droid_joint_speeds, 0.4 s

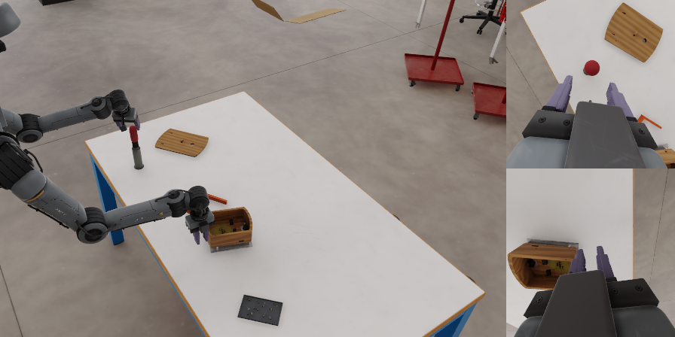R joints 22 9 18 71 10 -95 76, 530 -445 907, 1 -1 -100, -96 27 -1, 24. L joints 37 8 -29 74 2 -94 64, 656 200 1027, 30 29 -91, 70 -72 0, 66. Torso joints 569. Base. Camera -207 -1432 2277, 55 54 -64, 72 -70 3

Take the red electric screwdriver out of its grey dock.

[0.00, 0.00, 0.00, 0.00, 0.00, 0.00, 0.00, 0.75, 0.01, 0.00, 0.01, -0.07, 0.00, 0.07, -0.01, 0.33, 0.000, 0.000, 0.000, 0.000]
